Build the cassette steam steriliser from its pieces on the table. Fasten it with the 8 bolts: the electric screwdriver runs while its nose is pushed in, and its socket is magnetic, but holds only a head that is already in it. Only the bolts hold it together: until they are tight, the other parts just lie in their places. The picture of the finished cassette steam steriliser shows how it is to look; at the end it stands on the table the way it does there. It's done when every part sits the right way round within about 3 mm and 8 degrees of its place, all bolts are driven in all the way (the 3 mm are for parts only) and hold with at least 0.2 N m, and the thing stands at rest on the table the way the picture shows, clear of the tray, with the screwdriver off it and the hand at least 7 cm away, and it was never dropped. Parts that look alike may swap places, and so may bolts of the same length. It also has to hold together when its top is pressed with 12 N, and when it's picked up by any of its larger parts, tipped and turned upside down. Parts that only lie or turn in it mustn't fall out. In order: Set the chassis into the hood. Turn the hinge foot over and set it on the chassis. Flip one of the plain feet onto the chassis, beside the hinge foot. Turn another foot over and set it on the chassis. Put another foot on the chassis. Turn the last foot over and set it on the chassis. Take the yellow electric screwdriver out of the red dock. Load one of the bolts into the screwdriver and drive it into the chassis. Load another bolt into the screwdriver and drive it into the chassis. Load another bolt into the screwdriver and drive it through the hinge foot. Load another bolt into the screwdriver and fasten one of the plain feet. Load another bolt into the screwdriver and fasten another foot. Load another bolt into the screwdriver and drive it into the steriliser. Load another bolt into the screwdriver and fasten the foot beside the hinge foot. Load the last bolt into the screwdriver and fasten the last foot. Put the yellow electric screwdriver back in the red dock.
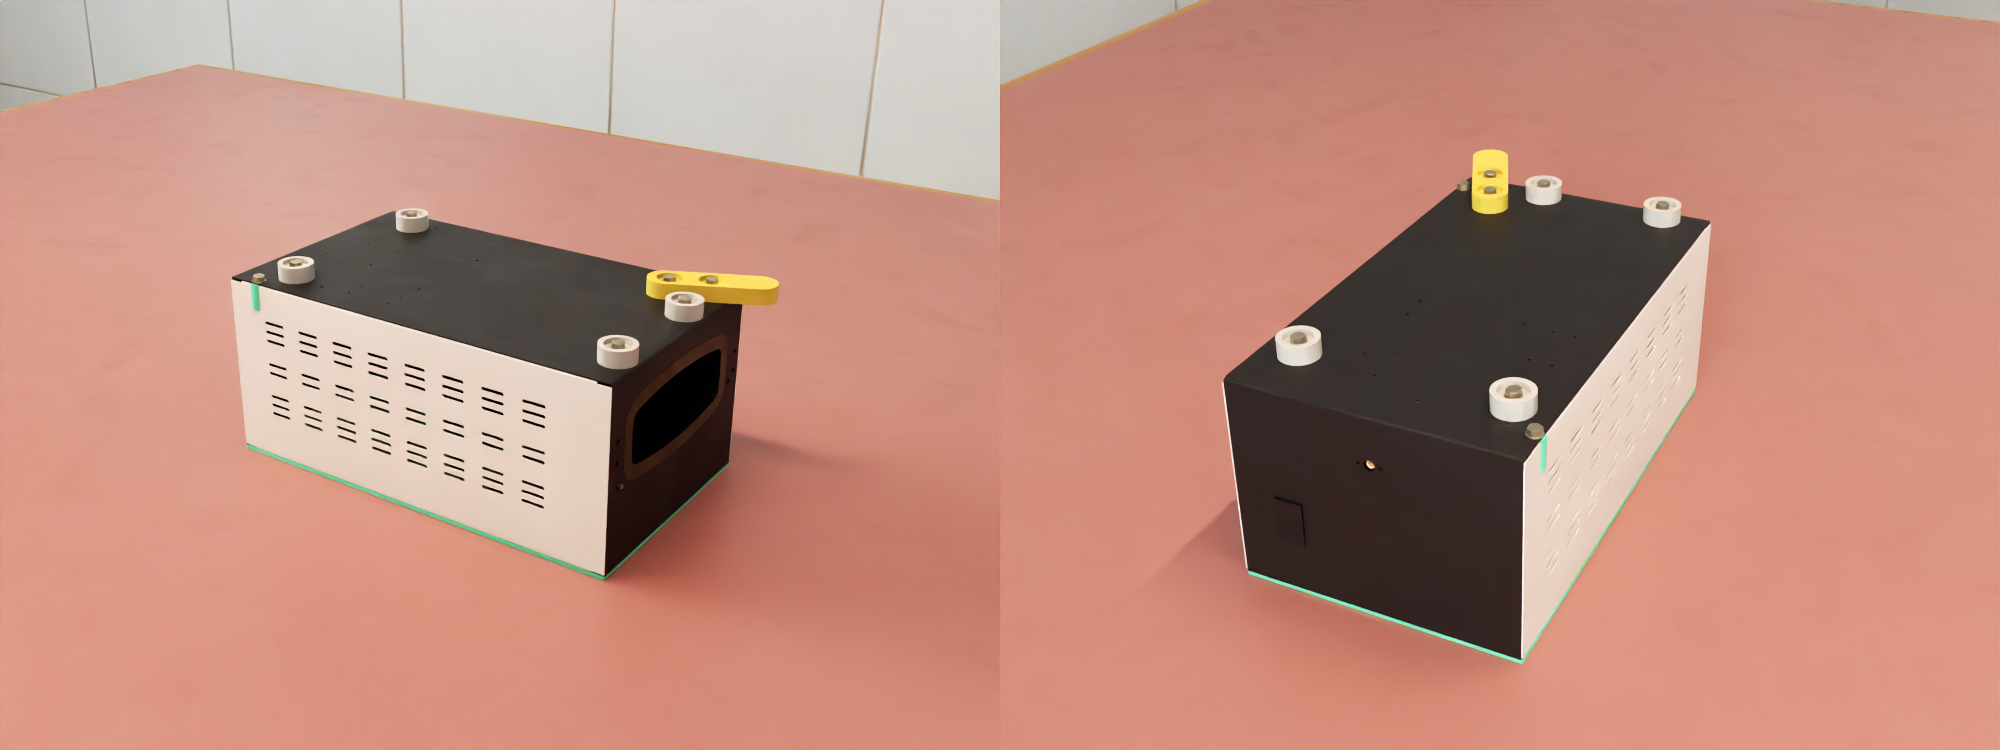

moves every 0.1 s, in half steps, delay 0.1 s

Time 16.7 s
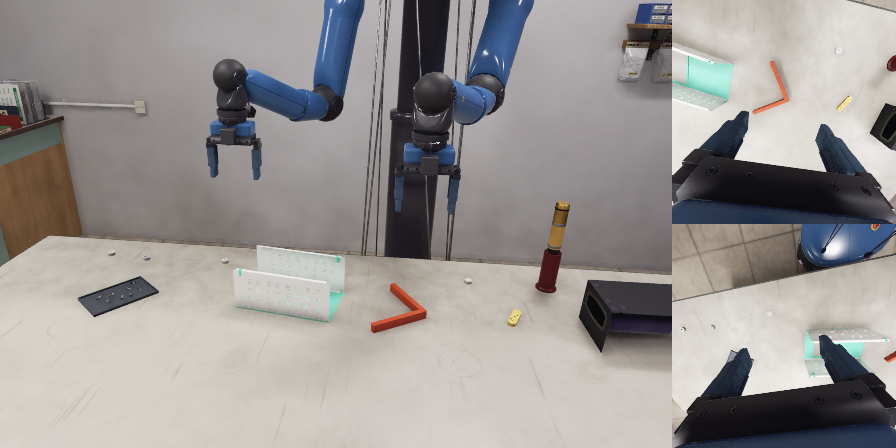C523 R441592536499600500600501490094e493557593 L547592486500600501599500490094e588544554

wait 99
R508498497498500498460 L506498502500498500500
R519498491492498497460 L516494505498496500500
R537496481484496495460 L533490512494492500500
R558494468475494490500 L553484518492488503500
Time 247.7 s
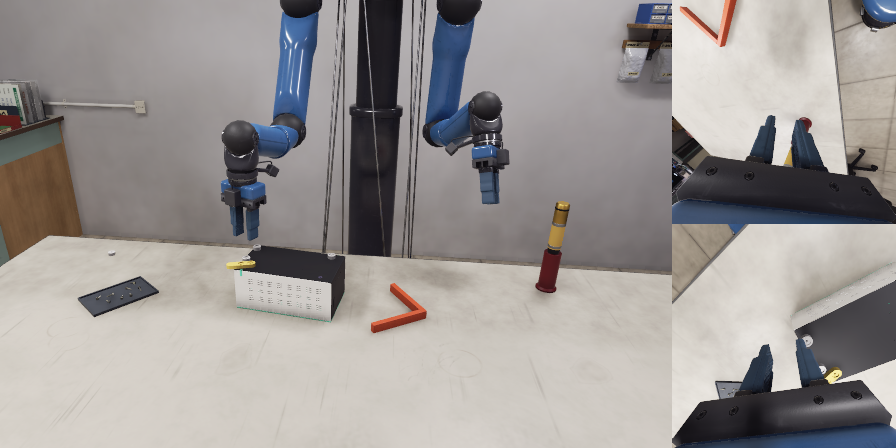C523 R447622517500600499586500450034e467576593 L595604531507590457557531576025e580582629

R411526548500486500500
R411524550500486500500
R413520548500484502500
R413518546500484502500
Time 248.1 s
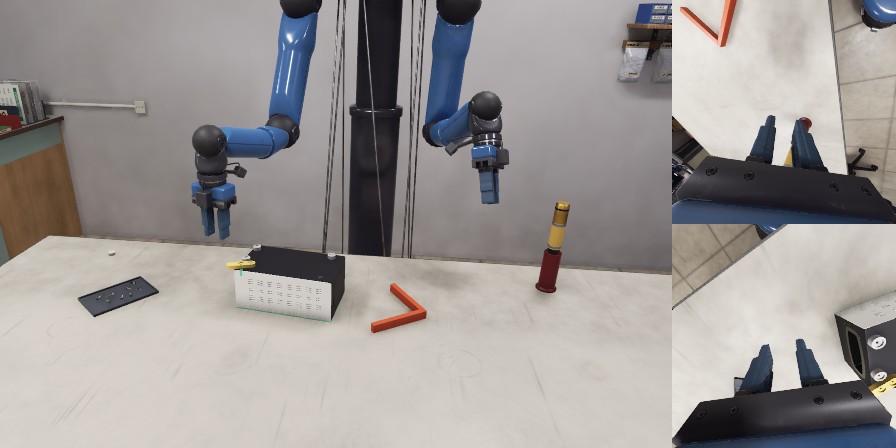C523 R427627528500600499592499460034e462578599 L595604531507590457557532576025e580582629

R411518546500484502500
R409520546500486502500
R411522546500486502500
R413522546500484500500
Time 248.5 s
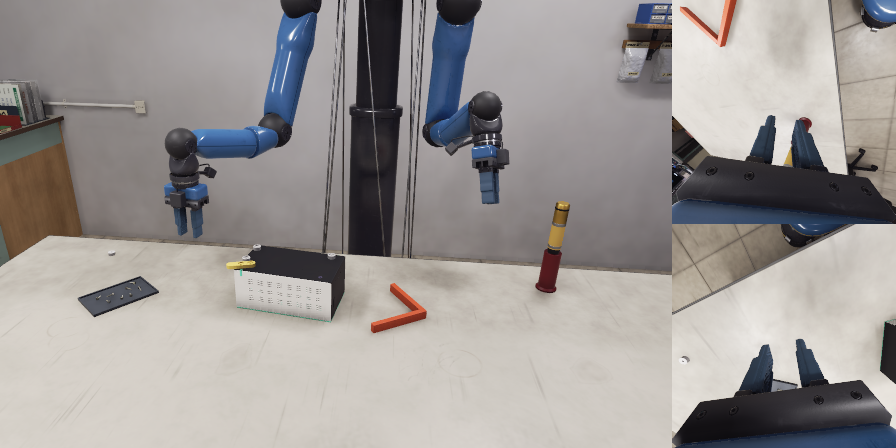C523 R407631538499600499596500471034e457578602 L595604531507590457557532576025e580582629

R413522546500484500500
R411522546500486502500
R415520544500486502500
R423518539502486502500
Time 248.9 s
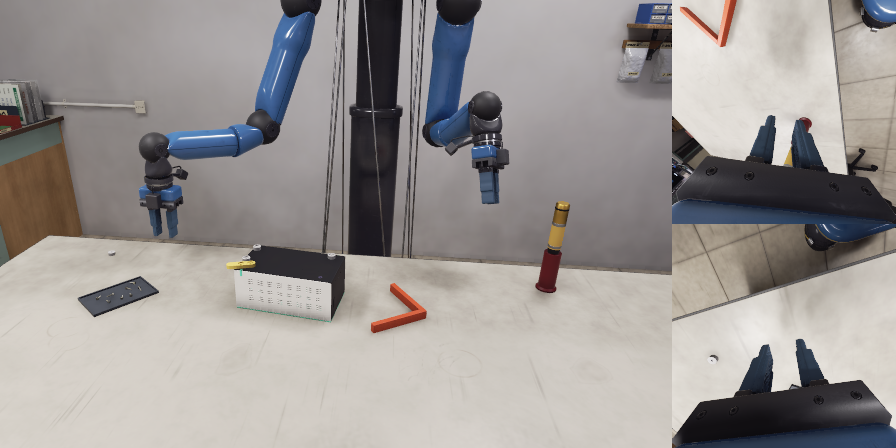C523 R388637548500600499598500483034e448576602 L595604531507590457557532576025e580582629

R436516532502490502500
R455512521500494502500
R473506512500496502500
hold
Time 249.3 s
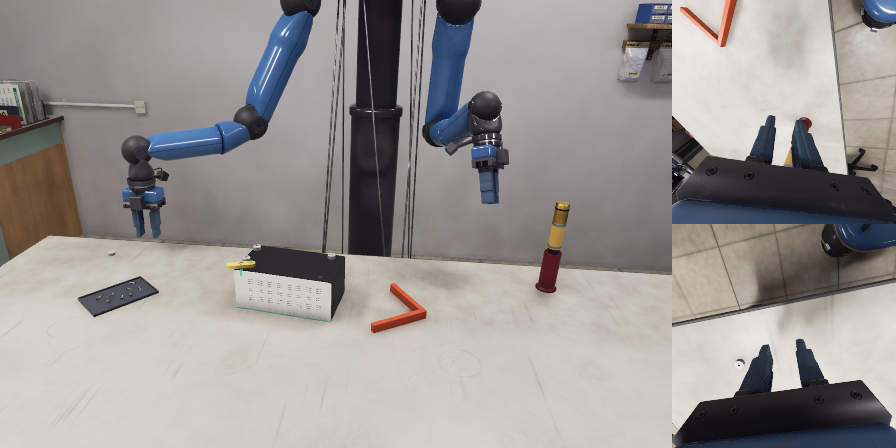C523 R375640555499600500599501490034e440572601 L595604531507590457557531576025e580582629

R498498500
R500498500500500500500
hold
hold
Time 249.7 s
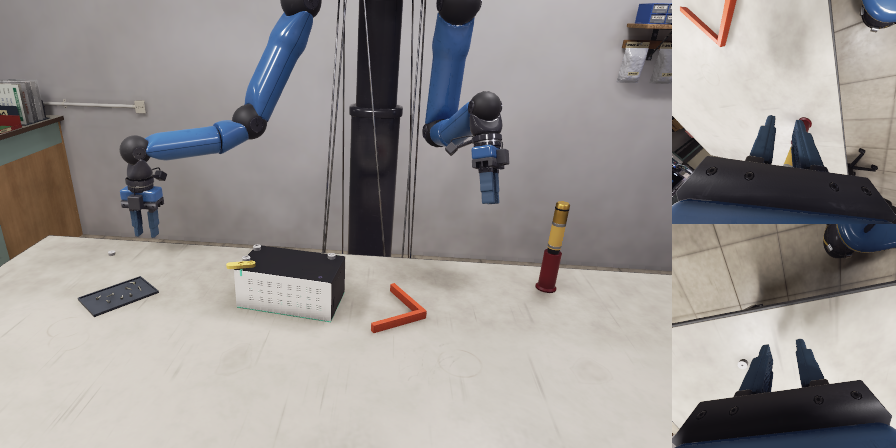C523 R374640555499600500600501490034e439572601 L595604531507590457557531576025e580582629

B504495500
R502500500 B511484500
B519471500
B525463501
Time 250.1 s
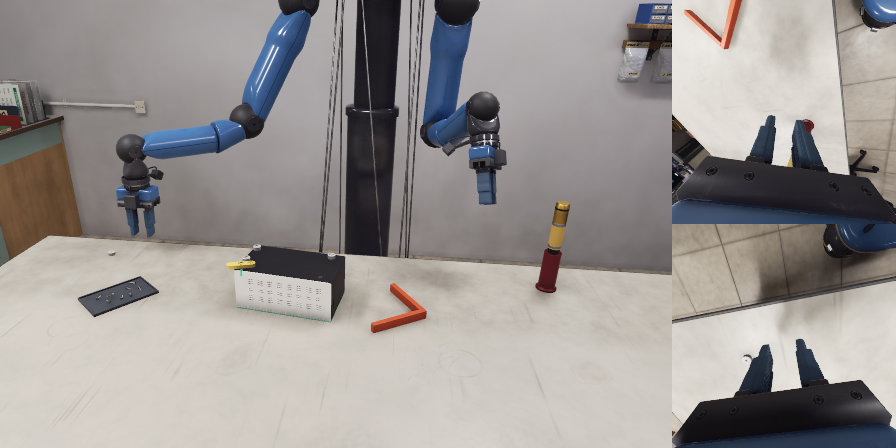C523 R371639553498600500600502490034e436572599 L592604529506590457557532576025e576582627

B527461501
B523466500
B515478500
B506492500
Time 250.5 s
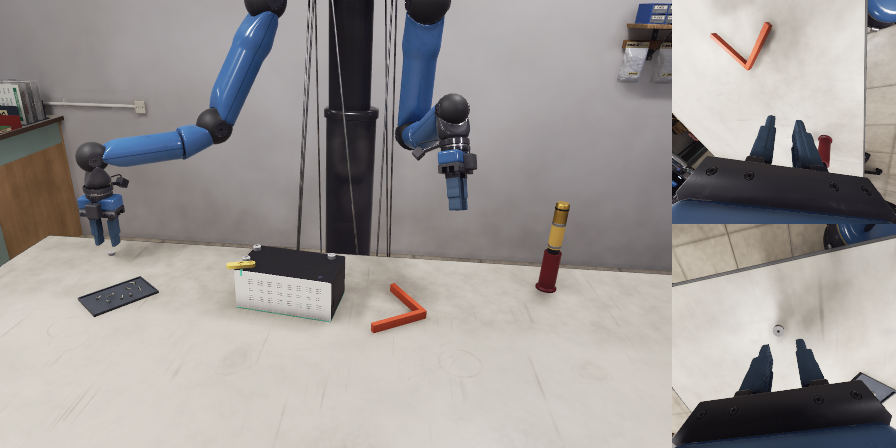C523 R351642542500600500600500491034e419572590 L572604518508590458557531576025e559582618

hold
hold
hold
hold
